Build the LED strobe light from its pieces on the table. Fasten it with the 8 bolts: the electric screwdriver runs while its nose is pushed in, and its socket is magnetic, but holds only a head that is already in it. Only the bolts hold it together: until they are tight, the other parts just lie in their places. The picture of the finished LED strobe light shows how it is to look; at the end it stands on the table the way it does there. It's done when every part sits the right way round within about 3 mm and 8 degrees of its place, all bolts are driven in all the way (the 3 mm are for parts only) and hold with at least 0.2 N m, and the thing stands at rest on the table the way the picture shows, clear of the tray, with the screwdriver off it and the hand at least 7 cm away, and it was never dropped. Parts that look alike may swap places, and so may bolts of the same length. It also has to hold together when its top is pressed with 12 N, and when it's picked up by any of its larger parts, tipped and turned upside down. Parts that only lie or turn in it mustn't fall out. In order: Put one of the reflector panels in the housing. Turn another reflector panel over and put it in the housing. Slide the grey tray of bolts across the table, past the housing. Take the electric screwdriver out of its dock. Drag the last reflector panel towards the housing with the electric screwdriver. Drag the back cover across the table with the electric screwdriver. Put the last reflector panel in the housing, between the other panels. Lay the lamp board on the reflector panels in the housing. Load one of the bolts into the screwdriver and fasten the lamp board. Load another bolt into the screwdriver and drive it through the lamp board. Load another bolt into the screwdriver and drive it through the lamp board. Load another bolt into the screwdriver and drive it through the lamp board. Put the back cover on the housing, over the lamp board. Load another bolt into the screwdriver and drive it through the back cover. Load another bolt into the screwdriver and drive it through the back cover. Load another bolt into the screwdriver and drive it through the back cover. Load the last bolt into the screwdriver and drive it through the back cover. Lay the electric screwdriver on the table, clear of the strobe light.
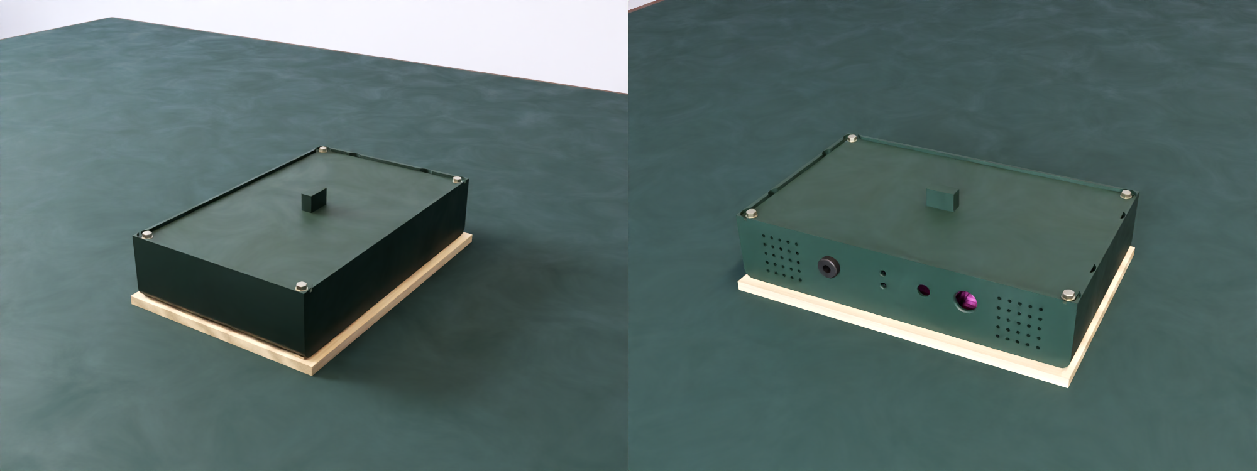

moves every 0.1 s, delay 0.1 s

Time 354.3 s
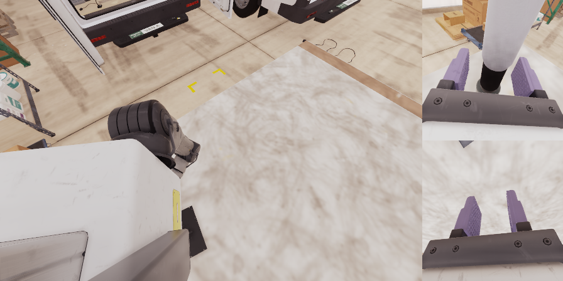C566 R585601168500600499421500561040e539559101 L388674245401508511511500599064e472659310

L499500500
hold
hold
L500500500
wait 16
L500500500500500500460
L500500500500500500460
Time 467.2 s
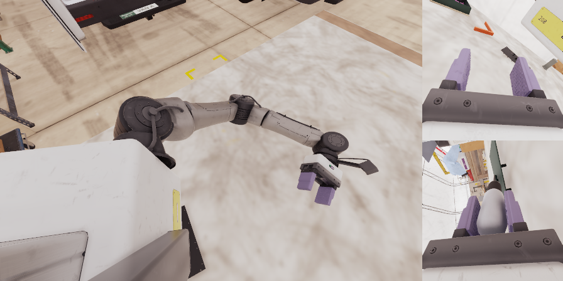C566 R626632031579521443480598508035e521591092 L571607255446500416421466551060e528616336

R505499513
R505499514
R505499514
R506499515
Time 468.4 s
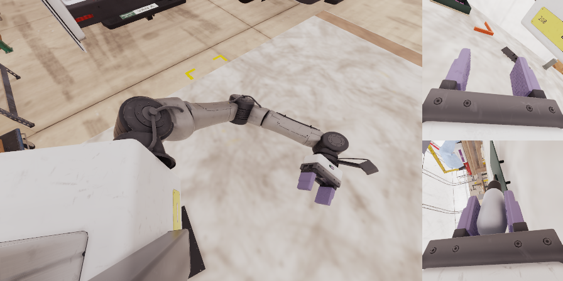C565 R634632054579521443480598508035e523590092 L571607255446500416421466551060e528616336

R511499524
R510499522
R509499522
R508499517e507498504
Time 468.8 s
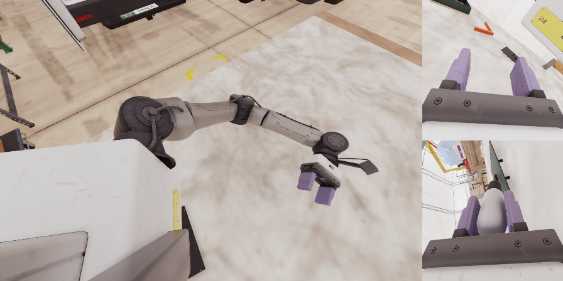C566 R638632063579521443480598508035e525591094 L571607255446500416421466551060e528616336

R505499510
hold
hold
hold
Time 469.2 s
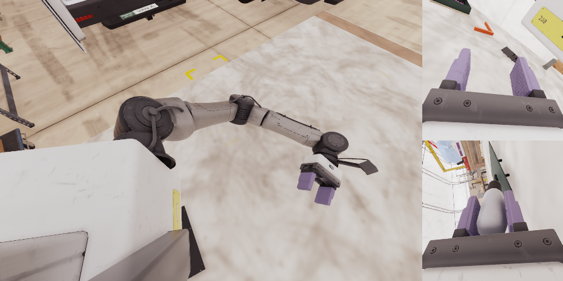C566 R640632067580521443480598508035e527591095 L571608255446500416421466551060e528616336

hold
hold
hold
hold
hold
hold
R500499500
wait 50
R501496499
R501493499
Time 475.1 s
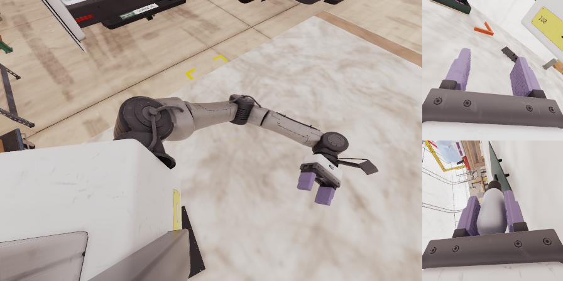C565 R640632067580521444480598508035e527590095 L571608255446500416421466551060e528616336

R501488499
R501483499
R501474498
R501469495500498499500
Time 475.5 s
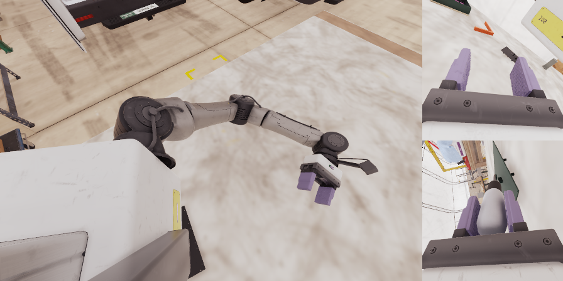C565 R640628066580521443479598508035e526589094 L571608255446500416421466551060e528616336

R501477483500491499500
R501490473499485499500
R500500471499485499500
R500505478500488500500
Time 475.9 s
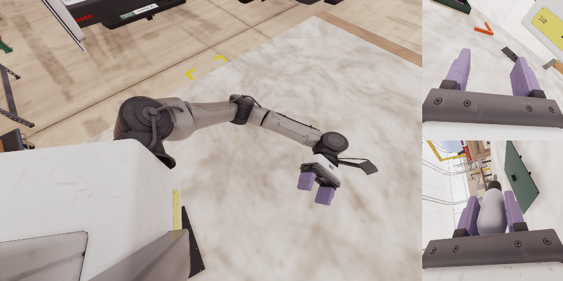C565 R640619060586521454479598505035e523585091 L571608255446500416421466551060e528616336

R500506487500493500500
R500503494500497500500
R500501498
hold
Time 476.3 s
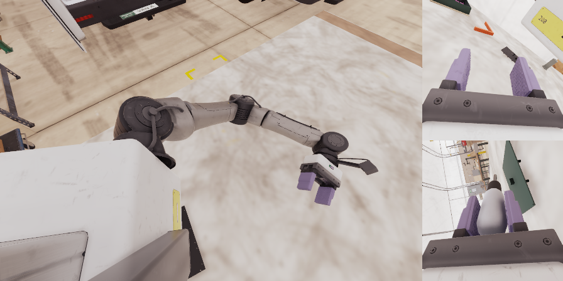C565 R640621053591521465478598503035e523587091 L571608255446500416421466551060e528616336

hold
hold
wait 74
R501500500
R501505501
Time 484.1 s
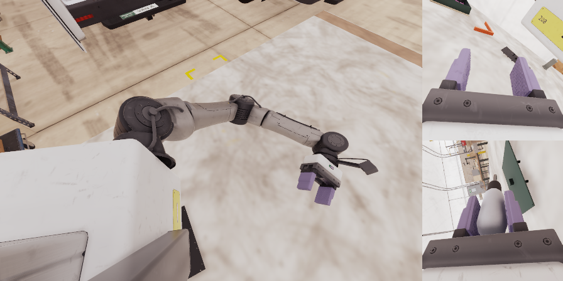C565 R640621053591521465478598503035e523587091 L571608255446500416421466551060e528616336

R501511501500499499500
R501517501
R500518501
R500514501
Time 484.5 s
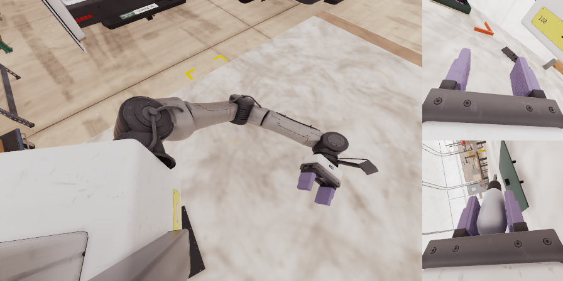C566 R641626054591521466478598503035e523591093 L571608255446500416421466551060e528616336

R500509500
R501505499
R501504500
R501502503
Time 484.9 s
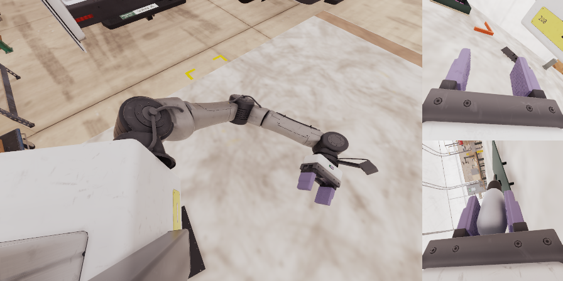C566 R641631054591521465479598503035e524597095 L571608255446500416421466551060e528616336

R501500505
R501498506
R501498506
R501499507
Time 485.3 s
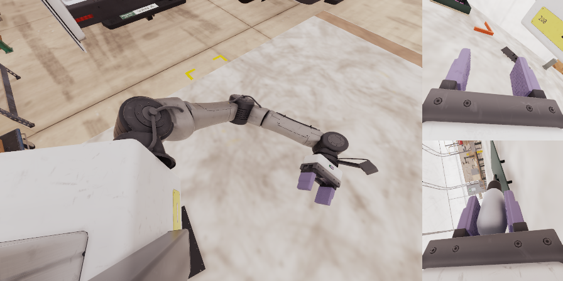C565 R641632056591521465479598503035e524596095 L571608255446500416421466551060e528616336

R501499509
R502499510500499499500
R502498511
R502498511
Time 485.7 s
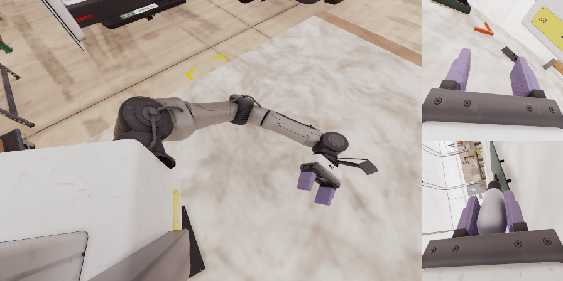C566 R641632059591521465479598503035e524596094 L571608255446500416421466551060e528616336

R502497511
R502498511
R502499512
R502500513
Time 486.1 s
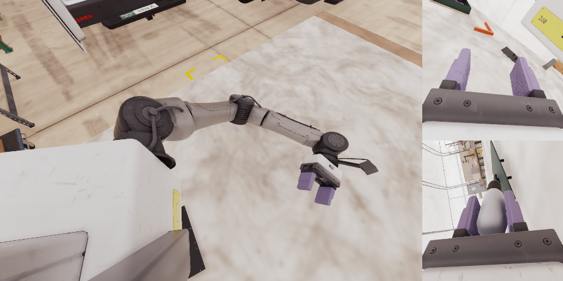C566 R642632063591521465479598503035e523595094 L571608255446500416421466551060e528616336

R503499515
R503498515
R503498516
R503499518e502495500
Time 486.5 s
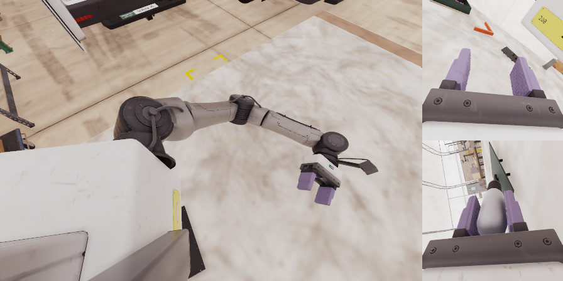C566 R642632069591521465479598503035e523594094 L571608255446500416421466551060e528616336

R503499519
R503499519
R503499520501498500500
R504498522
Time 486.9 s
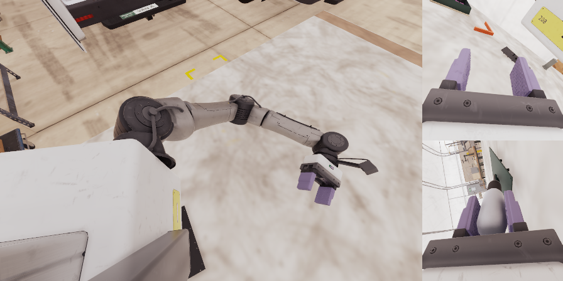C566 R644632078591521465479598503035e525593094 L571608255446500416421466551060e528616336

R504498523
R503498524
R503498525
R504500525
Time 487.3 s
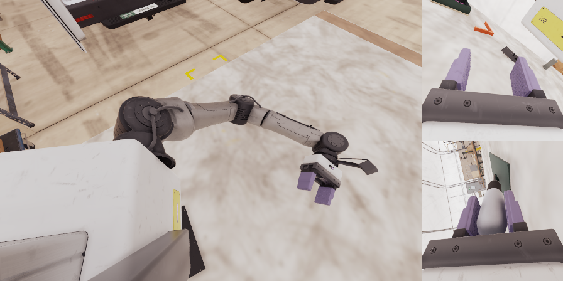C566 R645632087591521466478598503035e526593095 L571608255446500416421466551060e528616336

R504500521
R503500514
R501499505
hold
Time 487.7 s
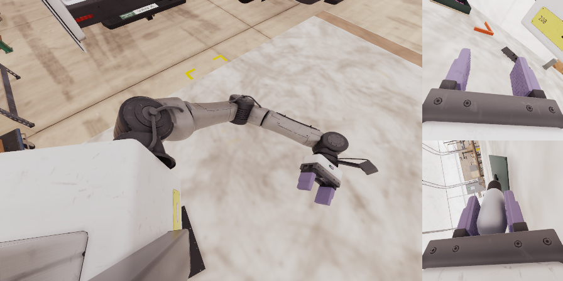C565 R646632095591522466478598503035e528595097 L571608255446500416421466551060e528616336

hold
hold
hold
hold
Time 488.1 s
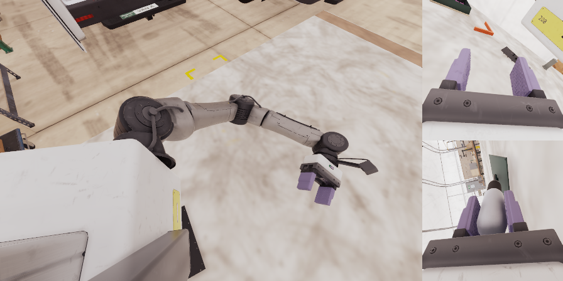C566 R646632095592522467478598503035e527595097 L571608255446500416421466551060e528616336

hold
hold
R500499500499501499500
hold
hold
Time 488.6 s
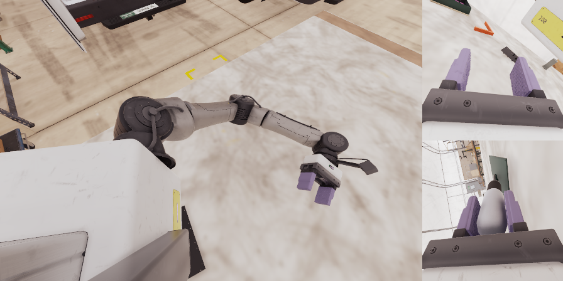C566 R646632095591521465478598503035e528595097 L571608255446500416421466551060e528616336

hold
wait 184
R502499499
R504499498
R507498498
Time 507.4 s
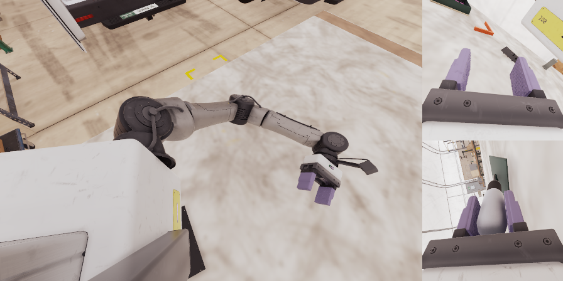C566 R646632095591521466478598503035e528595097 L571608255446500416421466551060e528616336

R508498499
R508499500
R507499502500498499500
R505499505500496499500
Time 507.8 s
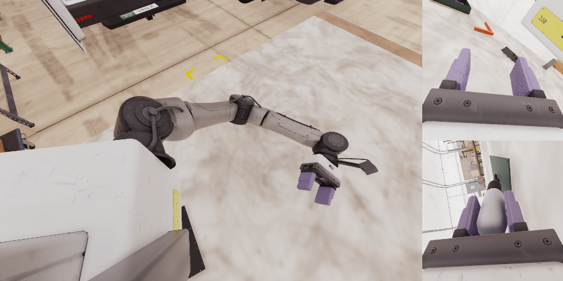C565 R649632095592521466478598503035e530596099 L571608255446500416421466551060e528616336

R504499507500495500500
R503499509500494500500
R503499512500492499500
R502499515500490499500
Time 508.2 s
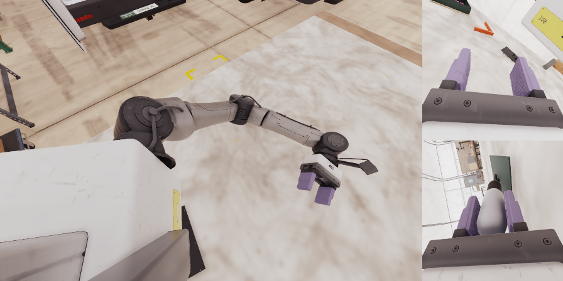C566 R651632098594521473478598501035e531596099 L571608255446500416421466551060e528616336

R501499518500487500500
R501499520500485500500
R501498523500484499500
R499498525500483499500
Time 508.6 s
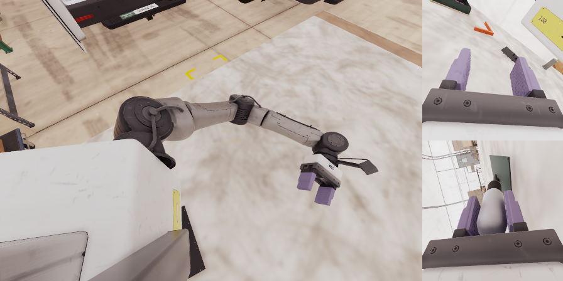C566 R652632106597521492478598497035e530596098 L571608255446500416421466551060e528616336

R497499526500483499500
R495500525500483499500
R494500524500484500500
R492499523500487500500
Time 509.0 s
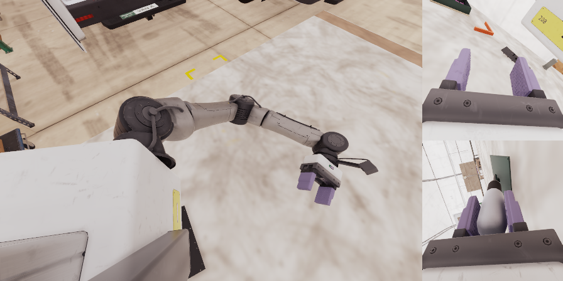C566 R650632118596521520480598491035e527600098 L571608255446500416421466551060e528616336

R491498522
R490498521501498499500
R490498521
R490498520
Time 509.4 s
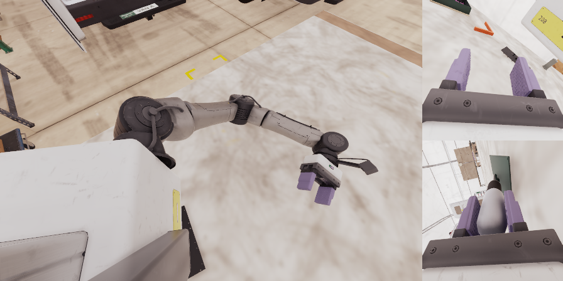C566 R646632126594521525481598490035e525600097 L571608255446500416421466551060e528616336

R491498521
R491499521
R491499520
R491499520
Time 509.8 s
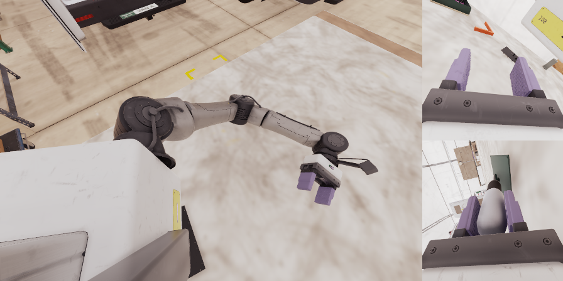C566 R641632136594521525481598490035e525597096 L571608255446500416421466551060e528616336

R491499520
R491499521e503494499
R491499520
R491498520
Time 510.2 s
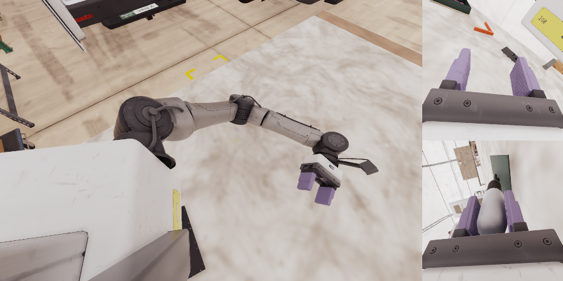C566 R637631144595521525481598490035e526594095 L571607255445500416421466551060e528616336

R491499520
R492499518
R495500511
R497500505
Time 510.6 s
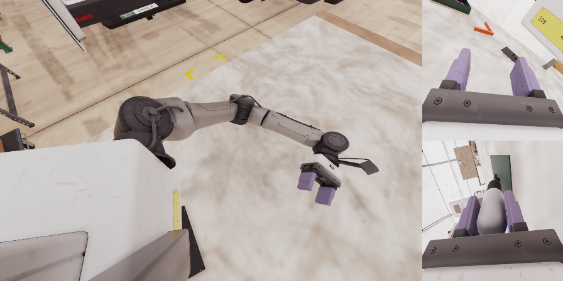C565 R634631151594521525481598490035e526595096 L571607255446500416421466551060e528616336

hold
R500498500
hold
hold
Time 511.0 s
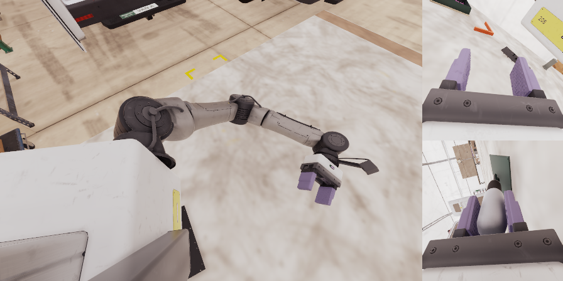C566 R634631151594521526481598490035e526595096 L571607255446500416421466551060e528616337

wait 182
L500500500501500500504
R501496500 L501500504503500498500
R501492499 L501501509506500496505
R501487499 L502502519512500492500
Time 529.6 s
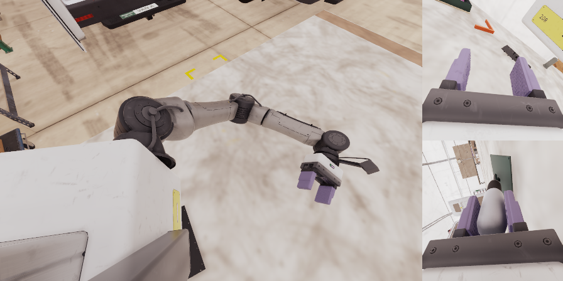C566 R634630151594521526481598490035e526594096 L571607256446503416421466550060e528615337

R501483500 L503504527519500488510
R500473501 L504504534524500485500
R499464501499500500500 L506504538525500483505
R495460503497500505500 L506503538524500484500
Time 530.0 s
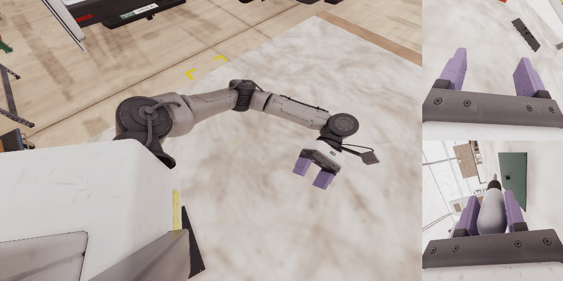C565 R634622151594522526480598490035e526590094 L573609268450537422414468540074e528605345

R489463506494499510500 L506502535523500485500
R484466508491499514500 L506502534523500486506
R481470508489499517500 L506503534522500486500
R479471509489498519500 L507503535522500486505
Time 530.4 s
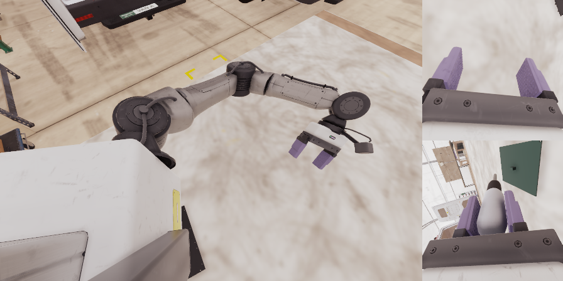C566 R628607154588541523464591479035e526575091 L575610284462571441408476530081e526594353

R476468511488498521500 L508502538523500485500
R473464513486498522500 L508501541525500484505
R472462515485497523500 L507501542526500483500
R472463515485497524500 L506501541526500484500e488481513
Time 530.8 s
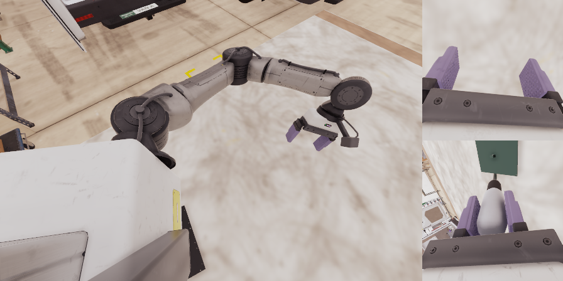C566 R615591159566574513436564459035e529559094 L578611302484595475403490523091e521583360

R472463514485498524500 L506500534521500486500
R472464512485499524500 L505499525516501490500
R472463512486499523500e519466526 L503500515509501494500
R473463511486498522500 L502500506504500497500
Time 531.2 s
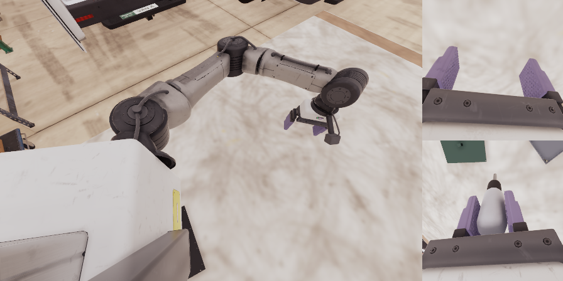C565 R604578164539592498421532447034e536549100 L580611313499600498403499523091e518579363

R478468509488498518500 L501500502
R485477506491499514500 L500500500
R492486503495500508500
R497494501497501504500
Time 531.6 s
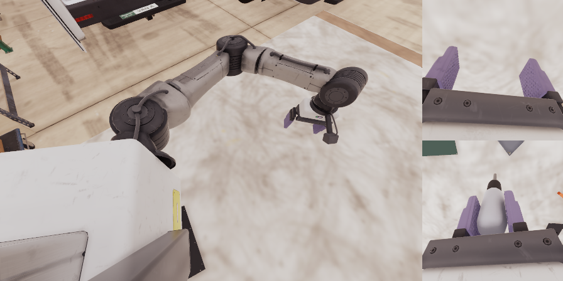C565 R595565167514598483419502442034e542537111 L580611314501600500403501522091e517579364

R499498500499501501500
hold
R501499500500500500500
hold
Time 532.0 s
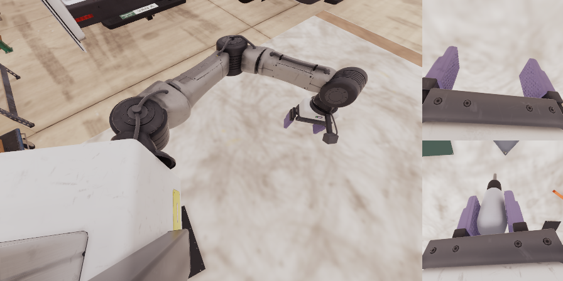C566 R595565167513598482418501442034e542537111 L580611314500600499403501522091e517579364

hold
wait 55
B500500498
B499499494
B498498487
